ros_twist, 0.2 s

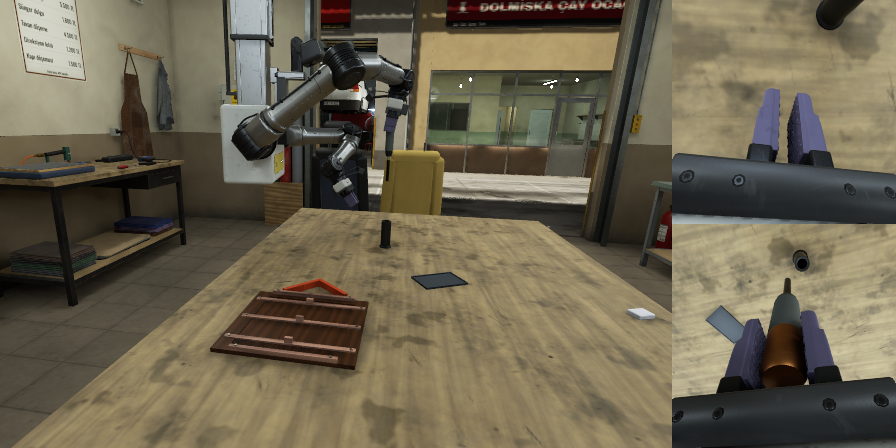R 505 -52 1224, -18 3 -98, 17 98 0, 30. L 385 93 917, 56 -16 -81, -27 -96 0, 12. Base. Camera 339 -1510 1235, -1 97 -25, 100 2 2

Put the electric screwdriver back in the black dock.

right_twist: {linear: {x: 0.000, y: 0.000, z: 0.000}, angular: {x: 0.00, y: 0.00, z: 0.00}}
right_gripper: {position: 0.000}
left_twist: {linear: {x: 0.000, y: 0.000, z: 0.000}, angular: {x: 0.00, y: 0.00, z: 0.00}}
left_gripper: {position: 0.012}
cmd_vel: {linear: {x: -0.027, y: -0.001}, angular: {z: 0.12}}
